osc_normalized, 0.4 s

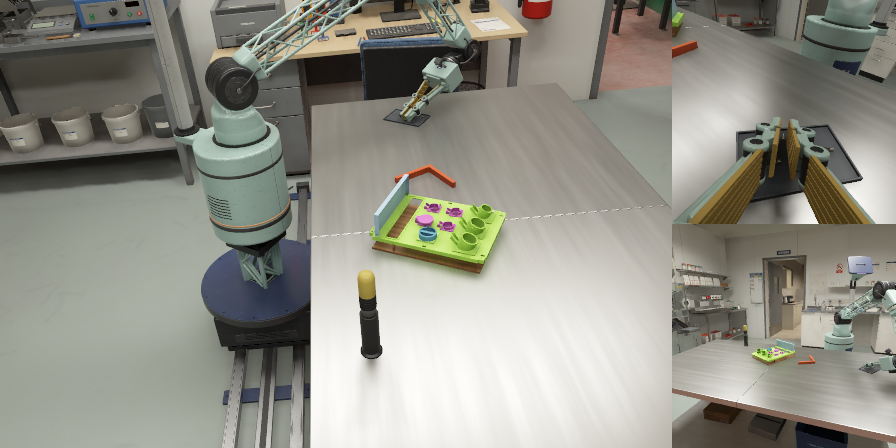R 517 -370 788, -85 28 -45, 31 95 0, 10. Base. Camera -1257 -1310 1708, 66 49 -57, 55 -83 -9

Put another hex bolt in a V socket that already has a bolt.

[0.000, 0.000, 0.000, 0.000, 0.000, 0.000, 1.00, 0.000, 0.000, 0.000]
